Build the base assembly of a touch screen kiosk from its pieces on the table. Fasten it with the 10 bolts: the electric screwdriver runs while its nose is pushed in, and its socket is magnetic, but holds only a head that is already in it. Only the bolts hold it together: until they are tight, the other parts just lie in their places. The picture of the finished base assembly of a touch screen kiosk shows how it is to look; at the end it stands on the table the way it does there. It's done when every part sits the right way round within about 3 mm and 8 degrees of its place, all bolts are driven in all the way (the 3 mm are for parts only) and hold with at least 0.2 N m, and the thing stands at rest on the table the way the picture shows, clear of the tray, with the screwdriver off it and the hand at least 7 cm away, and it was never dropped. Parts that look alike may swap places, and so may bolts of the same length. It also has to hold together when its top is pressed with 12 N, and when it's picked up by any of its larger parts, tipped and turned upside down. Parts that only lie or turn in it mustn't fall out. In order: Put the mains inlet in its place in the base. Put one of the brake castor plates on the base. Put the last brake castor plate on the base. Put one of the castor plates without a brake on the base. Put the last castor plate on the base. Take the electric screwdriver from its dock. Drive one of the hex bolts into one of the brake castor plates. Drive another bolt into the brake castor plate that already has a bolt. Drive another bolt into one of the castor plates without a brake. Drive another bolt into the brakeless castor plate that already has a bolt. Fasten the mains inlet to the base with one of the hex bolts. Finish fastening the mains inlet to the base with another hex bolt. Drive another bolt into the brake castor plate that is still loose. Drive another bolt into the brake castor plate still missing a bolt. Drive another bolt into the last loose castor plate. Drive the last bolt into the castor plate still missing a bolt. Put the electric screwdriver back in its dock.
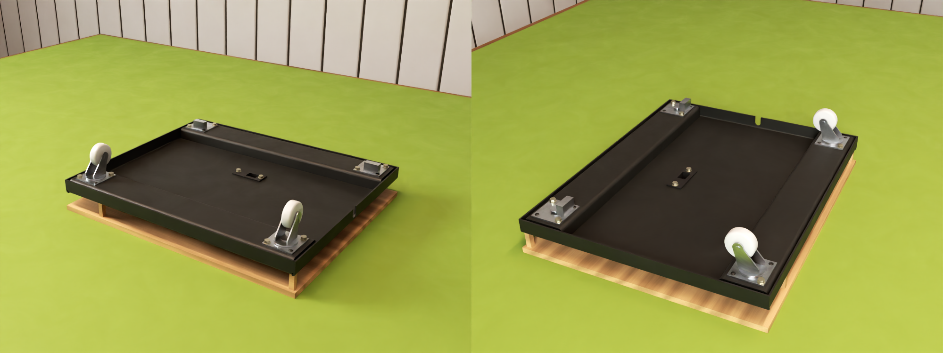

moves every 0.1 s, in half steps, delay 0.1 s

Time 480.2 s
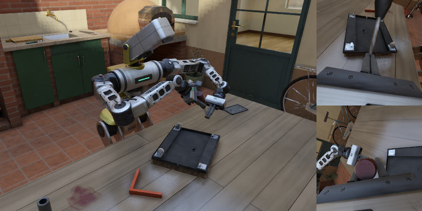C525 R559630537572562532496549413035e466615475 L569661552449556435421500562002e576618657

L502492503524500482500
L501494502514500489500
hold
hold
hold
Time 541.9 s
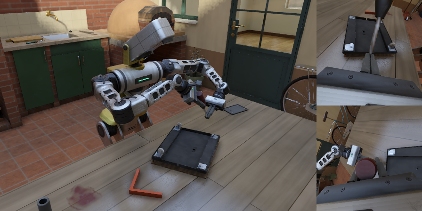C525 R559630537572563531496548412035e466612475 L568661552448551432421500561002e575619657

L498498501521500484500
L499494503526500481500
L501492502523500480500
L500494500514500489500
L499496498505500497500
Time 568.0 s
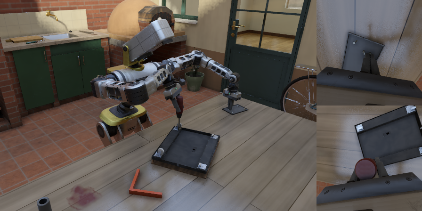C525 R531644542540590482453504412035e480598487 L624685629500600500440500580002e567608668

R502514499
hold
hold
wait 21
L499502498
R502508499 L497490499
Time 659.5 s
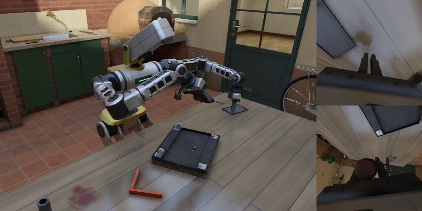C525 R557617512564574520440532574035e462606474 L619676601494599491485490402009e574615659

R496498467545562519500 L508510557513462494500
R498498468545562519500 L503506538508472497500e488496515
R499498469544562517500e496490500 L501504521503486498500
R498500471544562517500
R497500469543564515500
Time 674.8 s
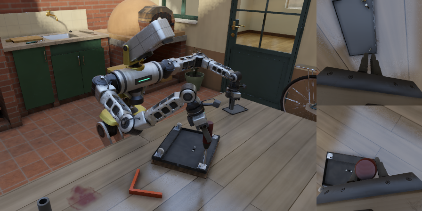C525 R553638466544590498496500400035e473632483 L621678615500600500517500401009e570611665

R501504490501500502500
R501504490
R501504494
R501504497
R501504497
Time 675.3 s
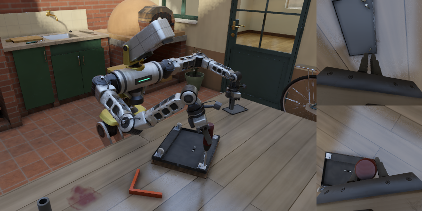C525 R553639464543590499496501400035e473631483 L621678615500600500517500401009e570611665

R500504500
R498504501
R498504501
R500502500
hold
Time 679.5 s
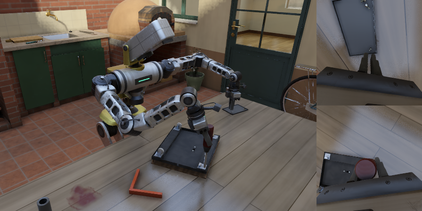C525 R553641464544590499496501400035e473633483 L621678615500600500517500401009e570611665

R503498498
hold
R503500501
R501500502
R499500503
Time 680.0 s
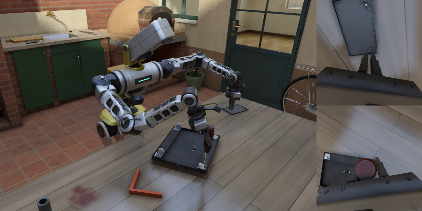C525 R554641464543590499496501400035e473632483 L621678615500600500517500401009e570611665

hold
hold
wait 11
R498498501
hold
hold
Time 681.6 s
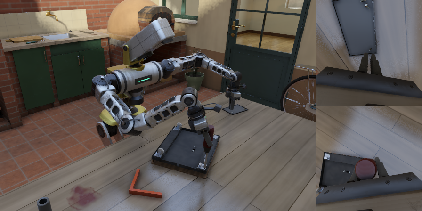C525 R554642464544590499496501400035e473633483 L621678615500600500517500401009e570611665

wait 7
R500498500 L500500500501500502500
R500500500 L500502500500500507500
R503504501 L500504500497500514500
R501508502 L500506500495498522500
R500508500 L500506500495498529500
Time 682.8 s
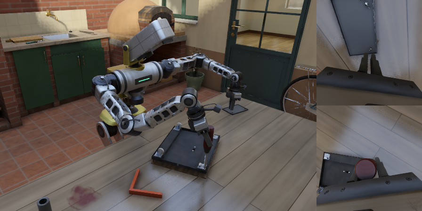C525 R554642464544590499495501400035e473633483 L621679615494600499517500401009e571612663

R500512500 L500508500494500532500
R500514500 L500508500494500532500
R500514500 L500508500494498535500
L499508498494498535500e527526449
L499508498496500534500
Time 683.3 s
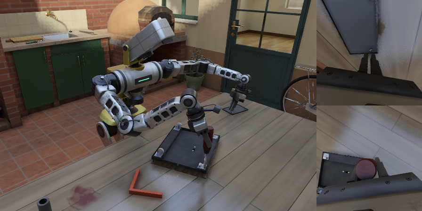C525 R553643464544590498496500400035e472634483 L621680615469595494518500402009e577620653

R503512501 L502506499496500531500
L500510500497498521500
L500512500
L500510500
R502512499 L500508500502500499503
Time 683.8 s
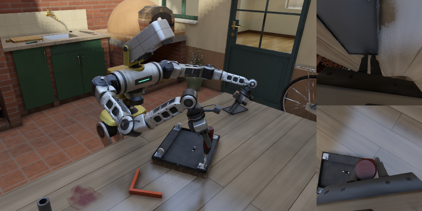C525 R554643464543590498496500400035e473634483 L621682615446583489519500402009e582625641

L501504502502500499503
L501502502500500500495
hold
hold
L503500498501500494500
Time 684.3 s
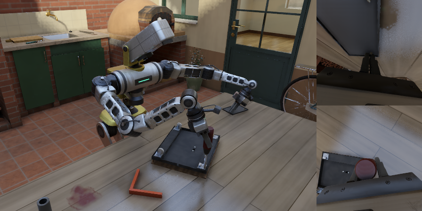C525 R554643464544590498496500400035e473634483 L621684615446584490519500402004e582625641

L507502500502500489500
L511502502504500483500
R503512501 L513502501504500476500
L513504501505500471500
L513504501506500468500
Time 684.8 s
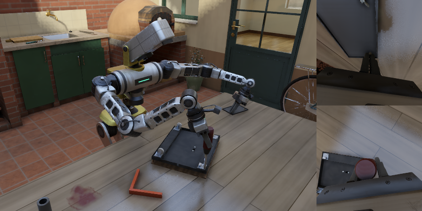C525 R554644464543590498496500400035e473634483 L622684615457590492519500402004e581623647

L513504501507500467500
L507504500507500467500
R502512499 L504504500506500468500
L504504500505500471500
L503504501505500478500
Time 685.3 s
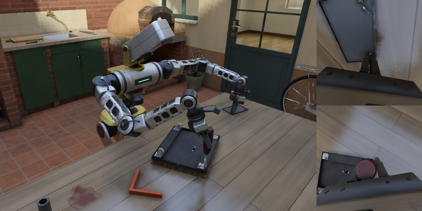C525 R554644464543590498496500400035e473634483 L625685615487599498519500402004e575617658

R503512501 L503502501504500483495
hold
R502512499
R502512499
hold
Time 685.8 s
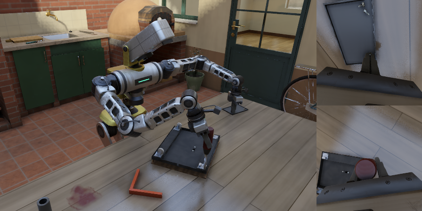C525 R554644464543590499496500400035e472634483 L625685615499600500519500402002e573615662

hold
hold
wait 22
R502510499 L500498500
R503504501 L501486497
R503496501 L494476490496508500500
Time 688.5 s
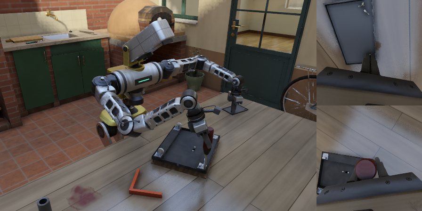C525 R554644464544590499496500400035e472634483 L625685615499600500519500402002e573615662

R503486501 L478472474489530505500
R501468502501498497500 L463472457480550510500
R500432504498494497500 L452478448474562512500
R499420510492480498500 L447486446472566508500
R501442521480456499500 L446490445468566506500
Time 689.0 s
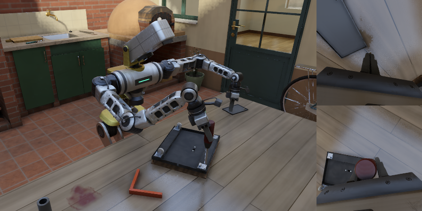C525 R554634465544590499499499400035e474630483 L616678606490599486480485403002e571613663

R502464529471438495500 L447488446467566504500
R502470532468430494500 L449486447465564501500
R502472532468430494500 L448484445463562498500
R503476534468430494500 L452484443459562495500
R503478534467430493500e489484490 L454484444458560494500
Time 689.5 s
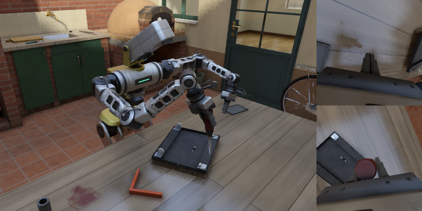C525 R555625472547588502549476416035e474623481 L604675592477592468435461435002e571612664

R502480532466432491500 L453484445457558492500
R502480532466432491500 L448482445456556488500
R503482534466432491500 L447482444453556485500
R503484531465432489500 L450482444450552482500
R503486531463432490500 L450484444449550480500
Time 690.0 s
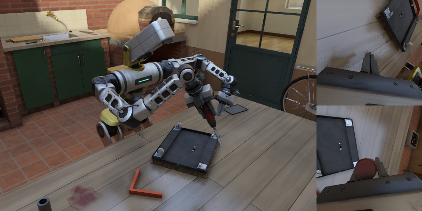C525 R555620482552585506584450480035e472620480 L589669575461576448410456504002e571613663

R502486532463434490500 L450484444448548479500
R500486533464434488500 L452484448445544478500
R501488531463434486500 L453484449447540477500
R502490532461434487500 L454488451455532479500
R503492534460434485500 L462492455466524484500
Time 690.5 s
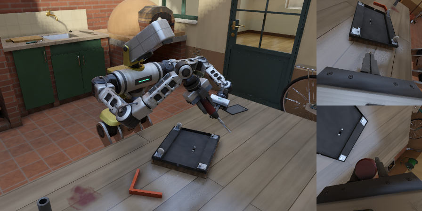C525 R556617491556582510569447550035e471619479 L576665561450556434416489554002e573616661

R502492532460436485500 L473496470483512492500
R502494529460436485500e501504502 L485498484
R502494529459436484500 L494498494
R502494532459436484500
R503496534459438484500 L500502500500500500500
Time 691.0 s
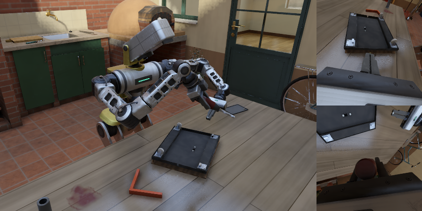C525 R557616498559579514523467591035e471619478 L571664555448551432420500561002e575618658

R503498534458438482500 L500500500
R500500533457438480500
R499502532457440480500
R502504532457440480500
R502506532457440480500
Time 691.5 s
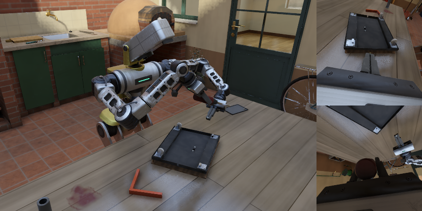C525 R557616508563575518460511591035e470620478 L571664555448551432421500561002e575618658

R502506532455440479500
R502506532454442477500
R503508534453442478500e502510503
R503508534453442478500
R503508534454444477500
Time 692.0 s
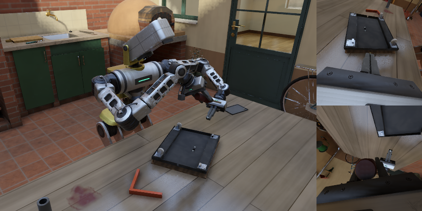C525 R558619517566571523427553544035e469621478 L571664555448551432420500561002e575618658

R501512531453444475500
R501514531452444476500
R502514532451446475500
R504514533452446474500
R502516532452446474500
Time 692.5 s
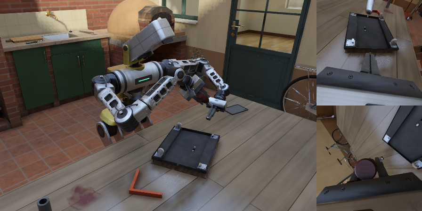C525 R558623526569567527437574476035e469623478 L571664555448551432420500561002e575618658

R502516532451446475500
R502518532449448473500
R502518532451450472500
R499518529456454476500
R500516522465464479500
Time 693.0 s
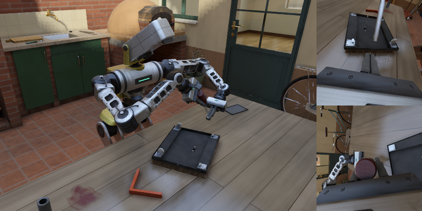C525 R559628534571563531480561423035e469624478 L571664555448551432420500561002e575618658

R500510514477476486500
R500504507488490493500
hold
R500498500500500500500
hold
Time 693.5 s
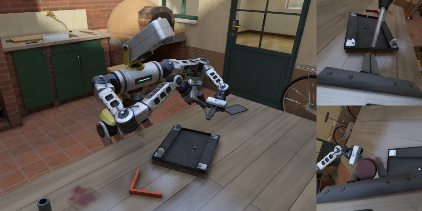C525 R559630537572562532497549413035e468624478 L571664555448551432420500561002e575618658

hold
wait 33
L497496499
L493488500
L492484498
L492486495
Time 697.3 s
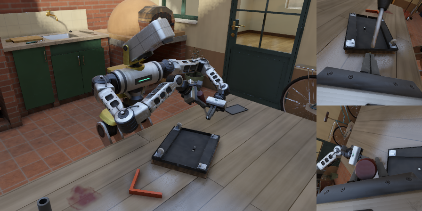C525 R559630537572562532496549413035e469624478 L570663555448551432420500561002e575618658

L497488495
L497490495
L497492495
L497496495
L498498497
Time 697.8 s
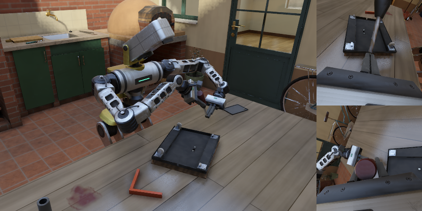C525 R559630537572562532496549413035e469624478 L569660554448552432420500561002e575617658

L498498497
L498500497
L498502497
L496500498507500496500
L498498501519500488500
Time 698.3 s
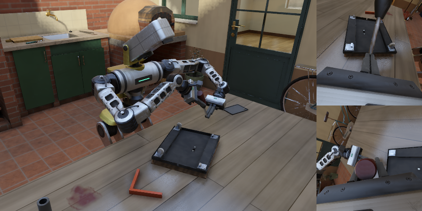C525 R559630537572562532496549413035e468624478 L569660553448552432421500561002e575618658

L498496501526502481500
L501494502526502478500
L501494502519500485500
L500494500
L499496498502500499500
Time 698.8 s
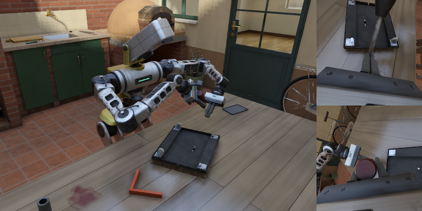C525 R559629537571562532496549413035e468624478 L569660554457571445421500561002e577618654

hold
hold
hold
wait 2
R501502502504506502500
R502504499511528514500e518498510 L499496498
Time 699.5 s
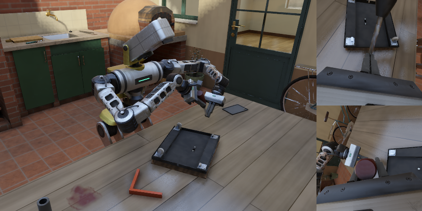C525 R559629537571562532496549413035e468624478 L569660554458573446421499561002e577618654

R501504497520552528500 L499494498
R500506496529570538500
R497508495534580542500
R497508495534584545500
R495506496533580543500
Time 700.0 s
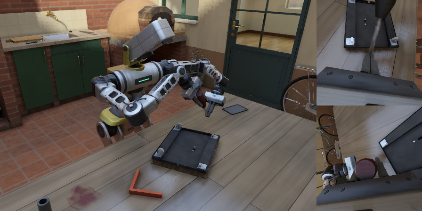C525 R559631536562578510438556445035e477619483 L569659553458572446421499561001e577618654

R494506499528570537500
R494504499520554528500
R497502499511530517500 L500498500
R500502500503510505500 L500500500
hold
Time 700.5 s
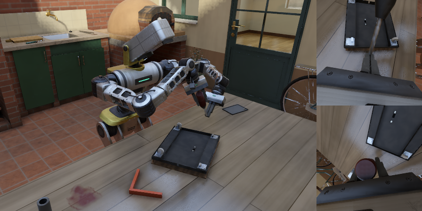C525 R557631535542591502410542492035e486613491 L569659553457572445421499561002e577618654

hold
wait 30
L500500500500500500514
L500500500500500500512
hold
hold
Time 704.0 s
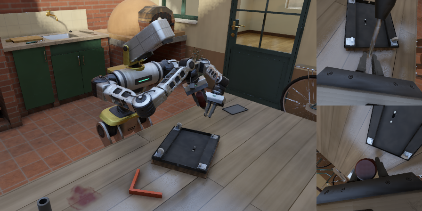C525 R558632535542591502410542492035e486613491 L569660553458572445421499561014e577618654

L501500502
L505498508
R499496498 L517498520499502498497
R496490493 L538504540500506488507
R493486478497500502500 L556510557503510479500
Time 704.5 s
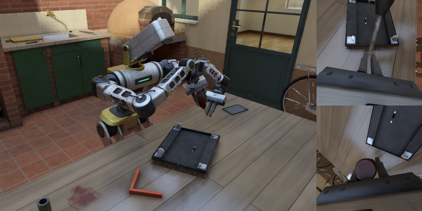C525 R557632535542591502410542492035e486613491 L572659556458573446421501562011e577618655

R491492449490500506500 L567514564506512472500
R490502418483502511500e476476477 L572518568507516467500
R490508402481502515500 L573520570508518464500
R487506399479502516500 L574520571509520466503
R488504400476500515500e475468480 L575520573510520467500
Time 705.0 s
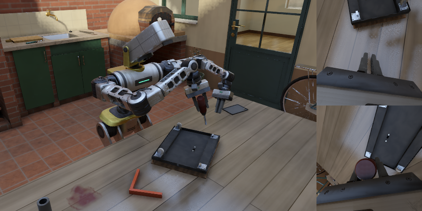C525 R555632516533594490406532488035e482609487 L590664574474585454434518573014e572614663

R487506402476500515500e474458481 L575520573513520468495e490486514
R487506402479502516500 L576520570513520468500
R487508399479502516500 L576518567514520470500
R488504400479502516500 L579514571514522470500
R488508403479502516500 L577516572517522470500
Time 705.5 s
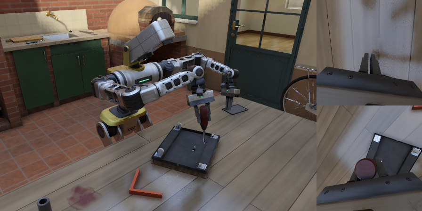C525 R552634492521594472403516484035e476602483 L609669592491594466453526585007e569611666

R489510409482500516500 L577516572518522472500
R490510421483500514500 L576514570518522472500
R493512452488500508500 L576516570519522474500
R497512481495500503500 L574518571520522475500
R500508496 L571518571520522475500
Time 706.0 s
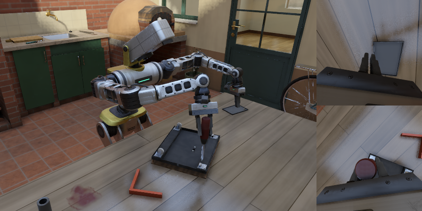C525 R549637470508590457401501483035e475601482 L632673613512598483481519596007e569610666

L568516566521522477500
L563514557520520480500
L555510548518516484500
L543506537513512487500
L530504524508508490500
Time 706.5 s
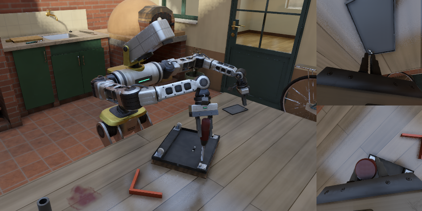C525 R549638470508590457401501483035e475601482 L649677629528596496501503600007e570612664

L515502512
L503500505502500499500
hold
hold
hold
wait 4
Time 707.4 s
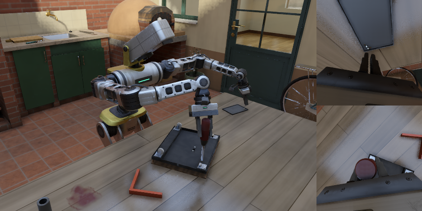C525 R549638470508590457401501483035e475601482 L651677631531595498504500600007e571613664

hold
hold
hold
hold
hold
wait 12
